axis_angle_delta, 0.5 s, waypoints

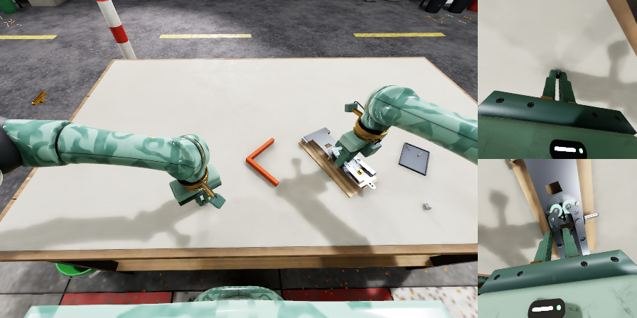R 500 -323 54, 1 1 -100, 40 -92 0, 22. L 389 99 20, 0 -1 -100, -50 86 0, 8. Base. Camera 171 -1 525, 58 -1 -81, -1 -100 0

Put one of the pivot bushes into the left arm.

right position: 0.0 0.0 1.4
left position: -0.1 0.0 0.8; rotation: 0.97 -0.22 0.04 0.5; gripper: 0.0
